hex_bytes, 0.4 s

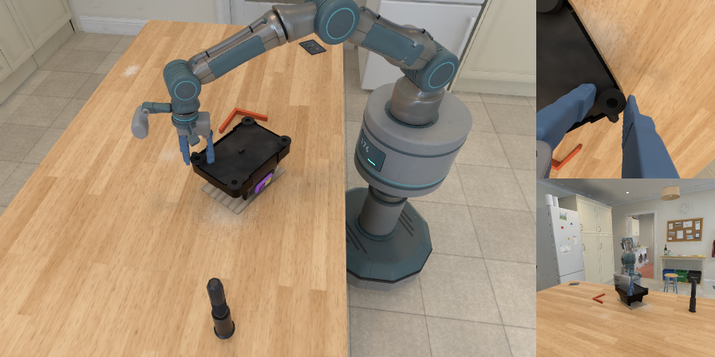R -216 725 726, -8 100 0, -99 -8 -11, 47. Base. Camera 858, 0 74 67, 100 0 0

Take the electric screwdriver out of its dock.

80682E7AD8008008007B6800800800
